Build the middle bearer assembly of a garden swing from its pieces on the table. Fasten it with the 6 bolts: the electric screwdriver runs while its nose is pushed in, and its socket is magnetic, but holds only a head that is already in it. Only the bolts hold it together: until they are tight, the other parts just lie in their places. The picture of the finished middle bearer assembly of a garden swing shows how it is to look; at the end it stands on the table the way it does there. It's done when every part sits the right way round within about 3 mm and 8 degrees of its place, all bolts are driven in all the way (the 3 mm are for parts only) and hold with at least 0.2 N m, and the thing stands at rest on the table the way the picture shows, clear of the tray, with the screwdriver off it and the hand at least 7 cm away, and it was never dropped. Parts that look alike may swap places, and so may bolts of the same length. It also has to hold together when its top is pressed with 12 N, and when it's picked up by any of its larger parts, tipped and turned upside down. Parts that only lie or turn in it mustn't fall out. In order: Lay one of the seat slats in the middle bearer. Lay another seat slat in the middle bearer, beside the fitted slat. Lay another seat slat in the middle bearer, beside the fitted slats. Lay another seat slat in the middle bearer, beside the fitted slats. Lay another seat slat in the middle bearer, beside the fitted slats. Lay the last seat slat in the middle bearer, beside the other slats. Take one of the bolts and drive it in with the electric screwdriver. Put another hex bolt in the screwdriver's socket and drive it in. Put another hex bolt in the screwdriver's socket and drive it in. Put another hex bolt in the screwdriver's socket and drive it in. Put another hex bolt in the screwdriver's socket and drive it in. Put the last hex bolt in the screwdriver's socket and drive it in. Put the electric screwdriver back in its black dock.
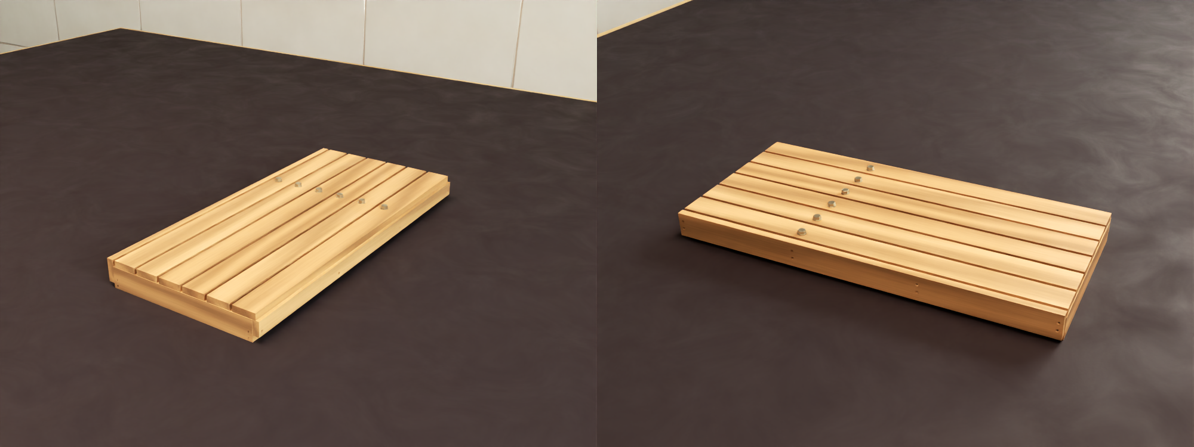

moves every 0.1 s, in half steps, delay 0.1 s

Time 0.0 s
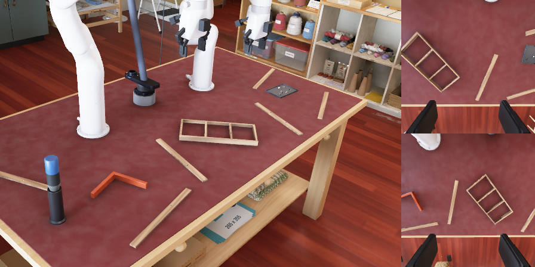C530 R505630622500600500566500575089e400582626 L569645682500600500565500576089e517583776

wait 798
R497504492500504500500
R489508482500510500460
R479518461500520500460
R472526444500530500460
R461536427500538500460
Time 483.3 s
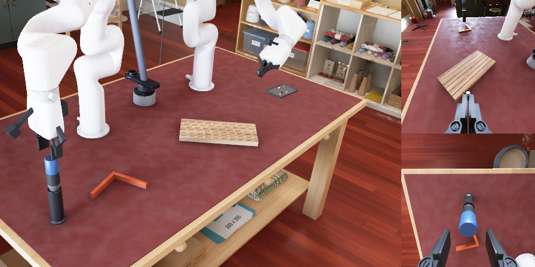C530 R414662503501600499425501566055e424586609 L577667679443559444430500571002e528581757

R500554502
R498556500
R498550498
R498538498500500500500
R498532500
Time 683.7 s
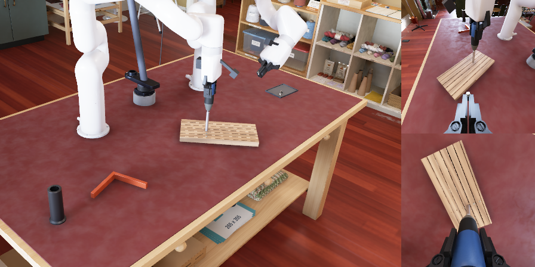C530 R525674637504600499462500408035e420581635 L577667678442559444430500572002e528581755

hold
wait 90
R498506500498500498500
R495496505495500497500
R490494514489500494500
R485498529480500489500
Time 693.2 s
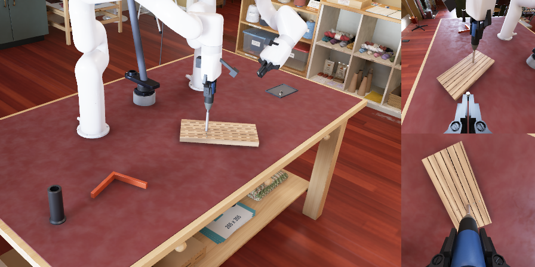C530 R525673638505600498462500408035e420581635 L577667678442559444430500572002e528581755

R481500544472500489500
R478506550467500487500
R476512551467500485500
R474516551465500486500
R474518553465500486500
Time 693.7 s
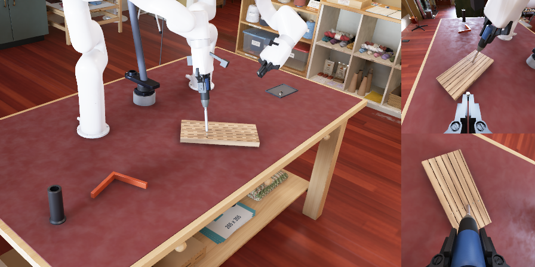C530 R519675649518594470460479411035e413581637 L577667678442559444430500572002e528581755

R474522553465500488500
R482508548472498489500
R493476542478498490500
R511438531492494489500
R531414527507488491500
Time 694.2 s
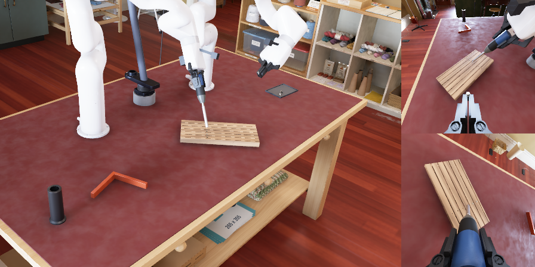C530 R515675660529581449457463418035e416581640 L577667678442559444430500572002e528581755

R547404525519484491500
R559400523525482492500
R560402518527478491500
R563400512529476489500
R560404504533476488500
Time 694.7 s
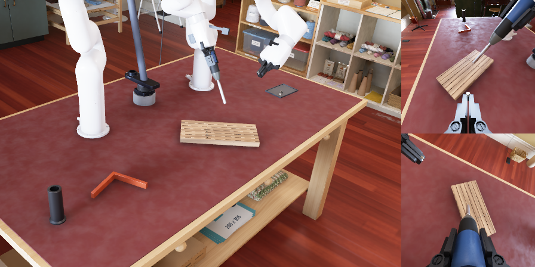C530 R528651666542586470470482407035e409581639 L577667678442559444430500572002e528581755

R552416495533478490500
R547422490531476493500
R544426484531476493500
R541434477533476490500
R535446468533476492500
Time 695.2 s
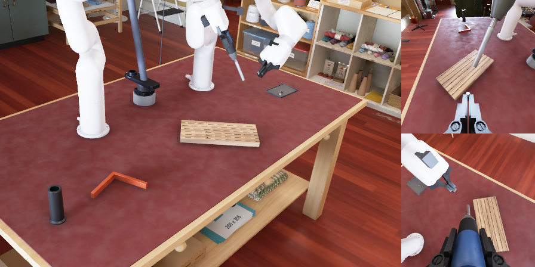C530 R540630665551586503489510401035e407581636 L577667678442559444430500572002e528581755

R533452458533476492500
R530460452532476495500
R529478455530478497500
R531496466524482498500
R528510485518488497500
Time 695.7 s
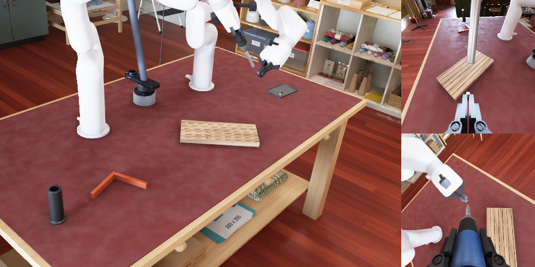C530 R547622655550580534508534406035e411581632 L577667678442559444430500572002e528581755

R522520498
R514516502
R507508503500500500500
R500502502
hold
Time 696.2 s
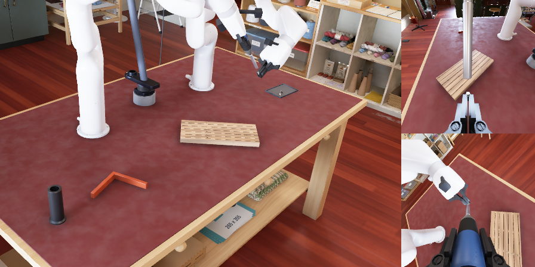C530 R552625654549576542514541410035e417581632 L577667678442559444430500572002e528581755

hold
hold
hold
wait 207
R502506502
R505516505
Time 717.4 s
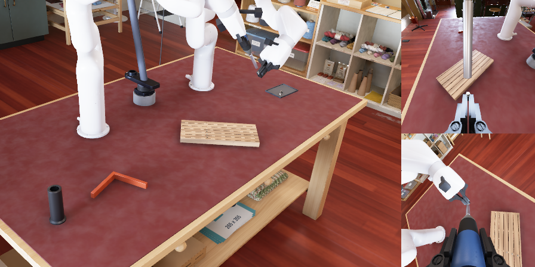C530 R552625654549576542514541410035e417581632 L577667678442559444430500572002e528581755

R506526509
R508522511
R510516509
R508512509
R505506507 L500498500
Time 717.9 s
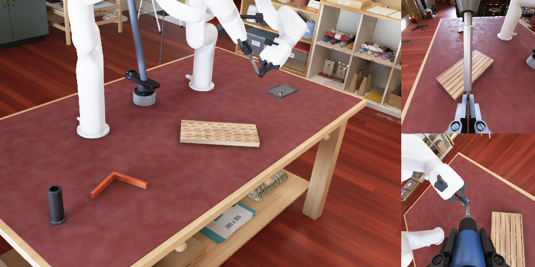C530 R554630656549576542514541410035e419581633 L577667678442559444430500572002e528581755

R503500504
R503500504 L500498500
R503500504
R503498504510516509500
R502500502524540520500
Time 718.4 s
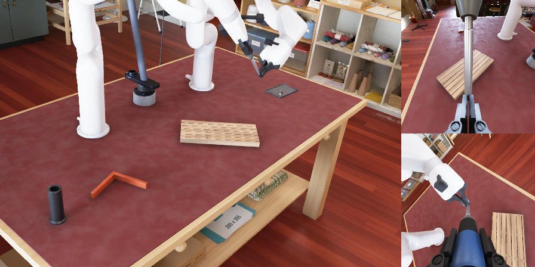C530 R555631657549576542514541410035e420581633 L578667679442560444430500572002e528581755

R502500500536558531500 L498498498504500497500
R502502500538562532500 L498498500507500493500
R500502500538562532500 L498498500511502490500
R500502502536562532500 L500498500510500488500
R500500500538564532500 L500496498510500488500
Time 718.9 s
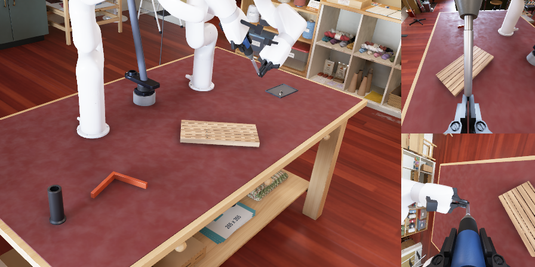C530 R555631657548578540457561434035e420581633 L578667679445565448431500572002e526581756

R502498500536562532500 L502494500510500488500
R500500500538562534500 L498498500509502492500
R502498500538562532500 L500496500503500495500
R500500500538564532500
R500498502536564532500
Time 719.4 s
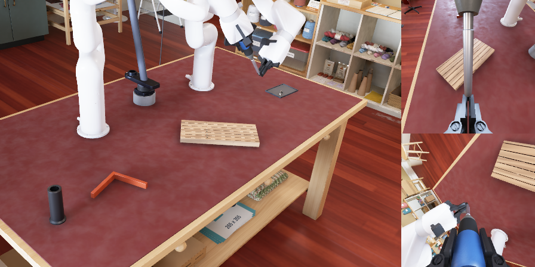C530 R555631657546579539417554490035e421581634 L578666679451573452431500572002e523581758

R500500500521536519500
R502500500497494494500
R502498500478462479500
R500498502471452472500
R500498502478464479500
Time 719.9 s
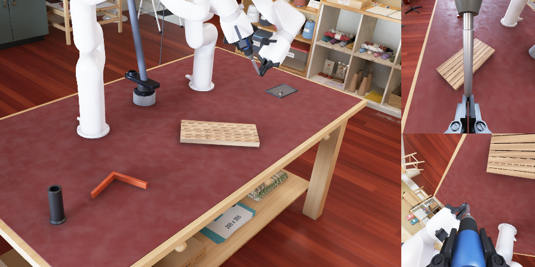C530 R555631657546580540413550500035e421581634 L578666679451573452430500572002e523581758

hold
hold
R500500500500500498500
hold
hold
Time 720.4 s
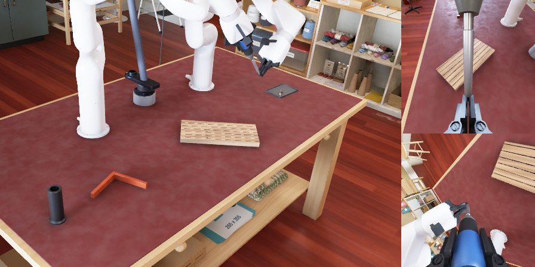C530 R555631657547579539420556482035e421581634 L578666679451573452430500572002e523581758

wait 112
L500502500500500500514
L500502500500500500504
hold
L500500500
hold
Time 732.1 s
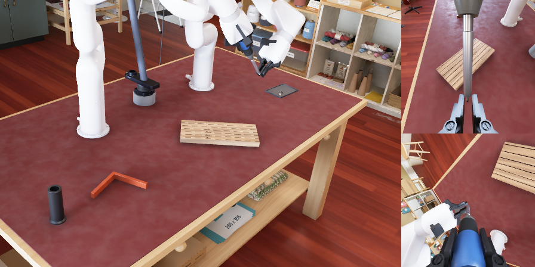C530 R555631657547579539420557482035e421581634 L578666679451573452431500572009e523581758

R500496500
L500498502
R493490495 L507492507
R484486489500500500500 L517482515500498500500
R466490479494502503500 L533472525503490495500
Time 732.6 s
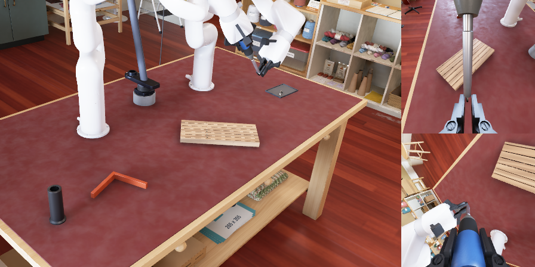C530 R555631657547579539420557482035e420581634 L578666679451573452431500572010e523581758

R445508475487502508500e458498489 L544468533509478492500
R429532475482502511500 L546476533514466489500
R422554471476504514500 L542492531518458487500
R422568471474504516500 L532506523520456486500
R423568474474502515500 L530514521520454488500
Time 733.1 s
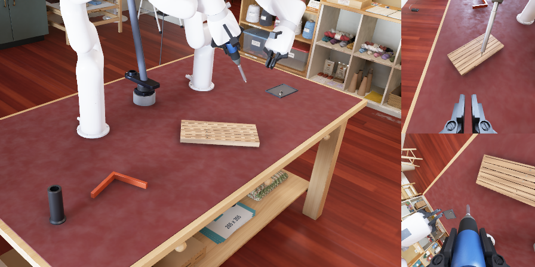C530 R541636650542587527415548477035e409581632 L588660687467580450417500555010e516581762

R420570471476504514500 L528518520523452490500
R420572473476504516500 L527520518525452490500
R427572478476504514500 L525520518527450491500
R437572486478502514500 L526522522528448495500
R450568490484502511500 L528520524526446498500
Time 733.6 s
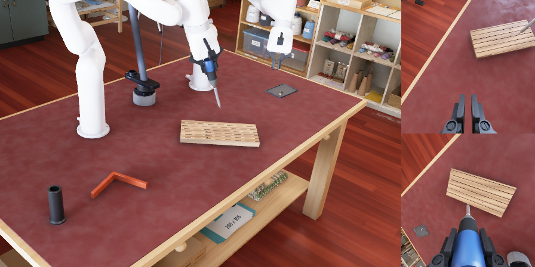C530 R521654644531595506410531471035e397583633 L595664692493591459401500517010e507582764

R466554492489502508500 L529522526526444500500
R483536495 L529522528527442504500
R493524497 L529524530525438506500
R500512500 L530524532524436508500
L526524532522434509500
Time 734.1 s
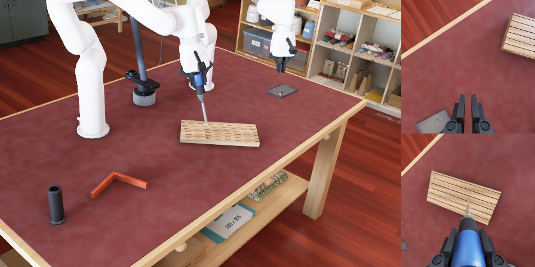C530 R513667642525597497408523470035e395583634 L603670699506598481406499466010e508582759

L528526536518430513500
L528526534516428513500
L528528534514426514500
L524530533511424514500
L522528537507422515500
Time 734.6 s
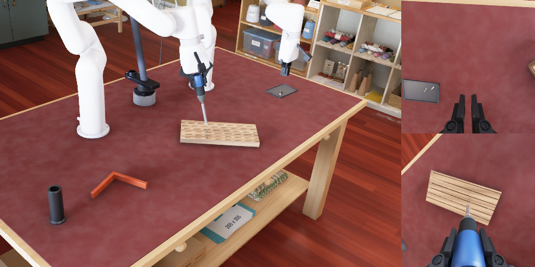C530 R514667642525597498408524470035e396583634 L609676707502600498438499422010e519581754

L523528539505422515500
L523526539502422514500
L523530543500420514500
L522528545500420510500
L518530548498418511500
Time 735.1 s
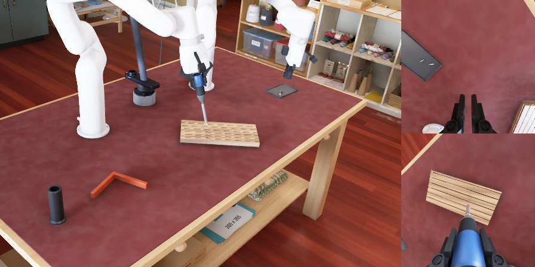C530 R514667642526597498408524470035e396583634 L615683717488599498509499400010e531582754

L516530546497418507500
L514532544497420507500
L512528545496422503500
L510526549496420503500
L509528553496418501500
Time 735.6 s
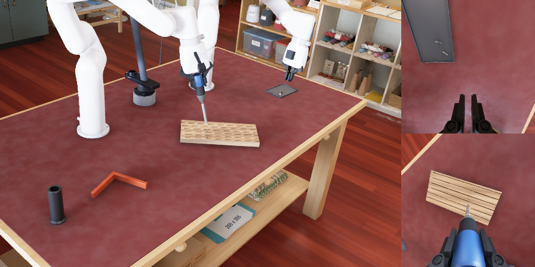C530 R514667642525597498408524470035e396583634 L619691729487598486573500431010e534582756

L508528549496422501500
L507528554498420500500
L507528552498422498500
L504532550500422498500
L502542550500424498500
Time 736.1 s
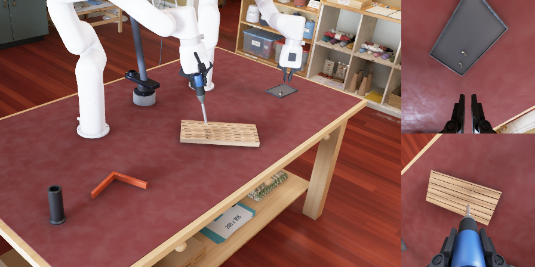C530 R514667642525597498408524470035e396583634 L622698742499598478600500496010e533582758

L502550536500438500500
L503552528500456500500
L503546516500476498500
L499534508500490498500
L500516500
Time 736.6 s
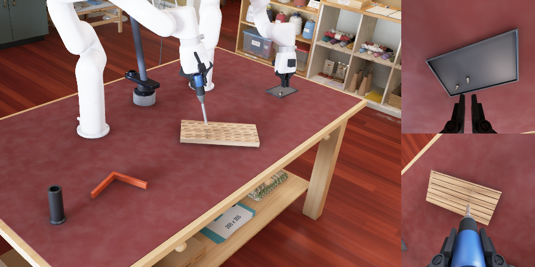C530 R514667642525597498408524470035e396583634 L622710751509597479590500543010e538583759

hold
hold
hold
hold
hold
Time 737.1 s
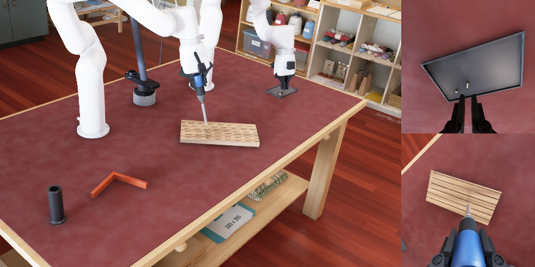C530 R514667642525597498408524470035e396583634 L622712751510597480590500544010e540583759

hold
hold
hold
hold
hold
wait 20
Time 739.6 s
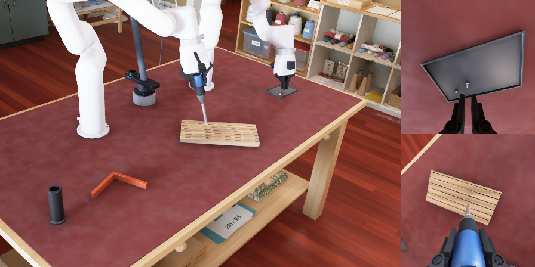C530 R514667642525597498408524470035e396583634 L622712751510597480590500543010e540583759

hold
hold
hold
hold
hold
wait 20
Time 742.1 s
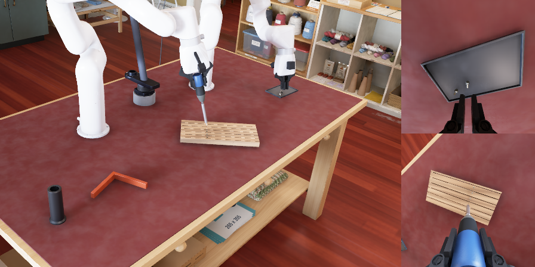C530 R514667642525597498408524470035e396583634 L622712751510597480590500543010e540583759

hold
hold
hold
hold
hold
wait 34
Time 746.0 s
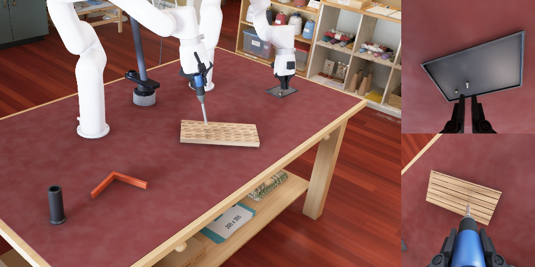C530 R514667642525597498408524470035e396583634 L622712751510597480590500543010e540583759

hold
hold
hold
hold
hold
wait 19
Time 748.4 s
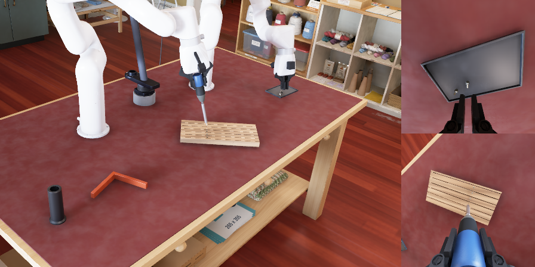C530 R514667642525597498408524470035e396583634 L622712751510597480590500543010e540583759

hold
hold
hold
hold
hold
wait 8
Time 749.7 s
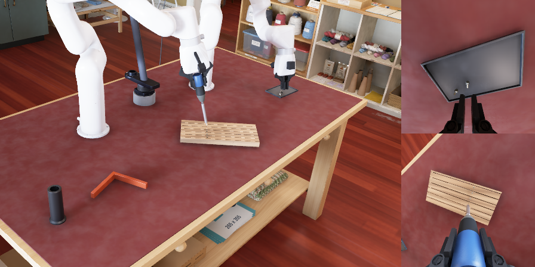C530 R514667642525597498408524470035e396583634 L622712751510597480590500543010e540583759

hold
hold
hold
hold
hold
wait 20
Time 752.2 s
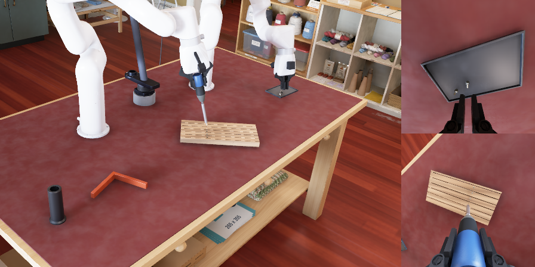C530 R514667642525597498408524470035e396583634 L622712751510597480590500543010e540583759

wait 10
R498506498 L500502500502496502500
R497514496 L500506498505492503500
R499518496 L500510498509486505500
R502512498 L500512502511480506500
R502506500 L500514502511478506500e515504504
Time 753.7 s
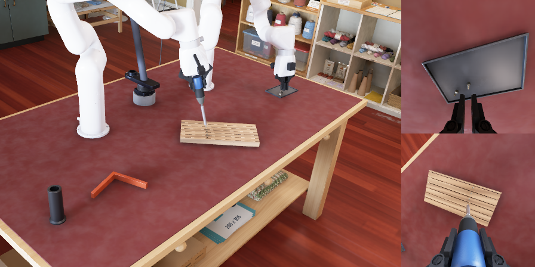C530 R513670641525597498408523470035e397583634 L622713751509598483588500548010e541584759

R500506502 L500518502511480506500
R500502500 L500518500507486505500
R496502501 L502514500
R496498499 L500510502
R496498501498500502500 L500506500500500500500
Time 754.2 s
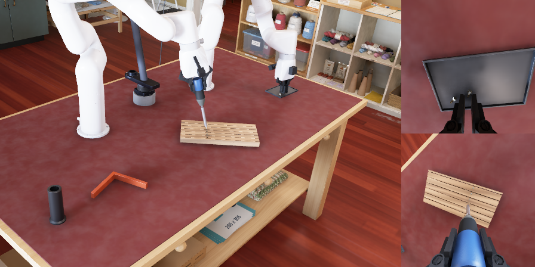C530 R514671641526597498408524470035e397583634 L622717751506599492580500560010e545585759

R511496502498500511500 L500504500
R525494504499500518500 L500504500
R535494504498500525500 L500504500
R537496504498500525500 L500504500500500500497
R537498504498500525500
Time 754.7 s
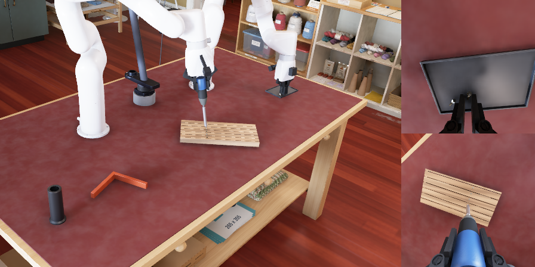C530 R518670642516599496406514470035e406581635 L622718752506599492580500560010e546585759

R536498500500500524500
R524498500501500516500
L500504500500500500503
hold
hold
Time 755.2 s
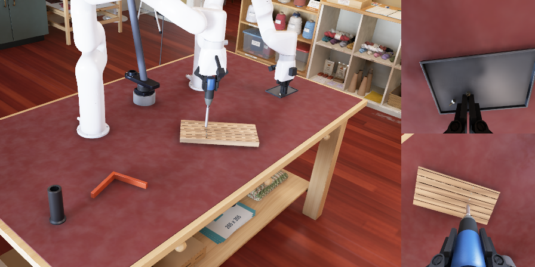C530 R525670642501600496405500470035e422581635 L622718751506599492580500560004e546585759

hold
L498504498500500500495
hold
hold
hold
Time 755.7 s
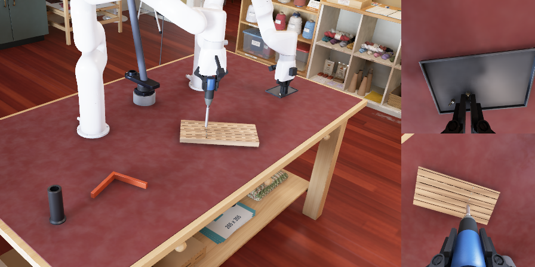C530 R525670642501600495405500470035e421581635 L622718751506599492580500560004e546585759

hold
hold
hold
hold
hold
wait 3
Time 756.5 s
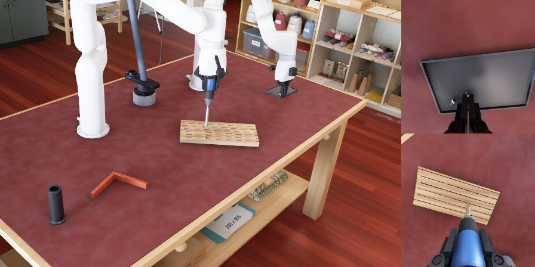C530 R525670642501600496405500470035e421581635 L622718751506599492580500560002e546585759

hold
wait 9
R500500500 L498494502
R500504500 L498482502
R500508500 L499458492500512500500
R500510500 L498436478500532502500
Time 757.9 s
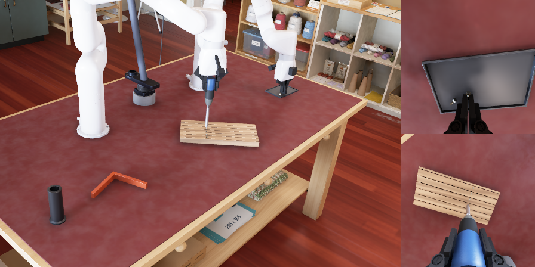C530 R525671642501600495405500470035e421581635 L622717752507599492580500560002e544585759

R500508500 L495434460500554502500
R500512500 L494448450500572502500
L490464443502584502500
R500512498 L494470442502586500500
L492476441502586500500
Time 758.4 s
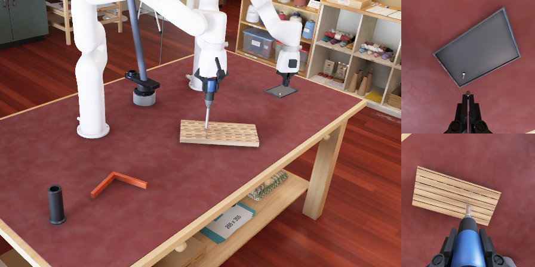C530 R525672642501600496405500470035e422582635 L621703742502600491599500515002e535582757

L492476441502586500500
R498510500 L488474441502584500500
L488472443504586499500
L485474448506586497500
R498510498 L481476448505584495500
